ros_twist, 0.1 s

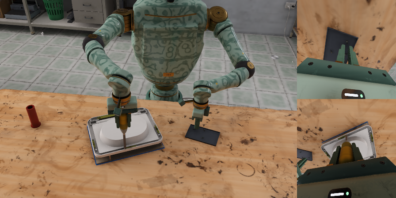R 632 -236 190, 0 0 -100, 9 -100 0, 33. L 485 106 35, 0 0 -100, -94 35 0, 11. Base. Camera 1461 -178 937, -80 4 -60, 5 100 0

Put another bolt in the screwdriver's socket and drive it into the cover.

right_twist: {linear: {x: 0.000, y: 0.000, z: 0.000}, angular: {x: 0.00, y: 0.00, z: 0.00}}
right_gripper: {position: 0.000}
left_twist: {linear: {x: 0.000, y: 0.000, z: 0.000}, angular: {x: 0.00, y: 0.00, z: 0.00}}
left_gripper: {position: 0.011}
cmd_vel: {linear: {x: 0.000, y: 0.000}, angular: {z: 0.00}}
